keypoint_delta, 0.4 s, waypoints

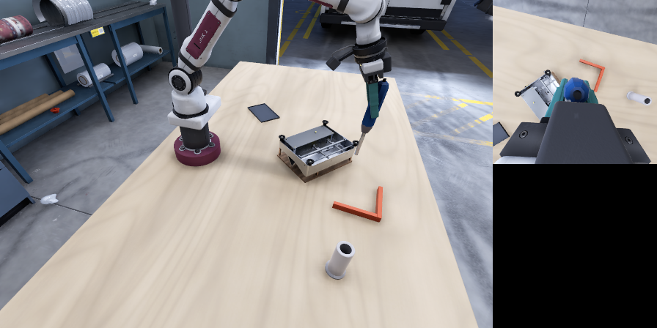R 333 321 579, 35 93 -7, -19 0 -98, 29. Camera 591, 0 66 75, 100 0 0

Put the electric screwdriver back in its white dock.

R449499363494500455497500513
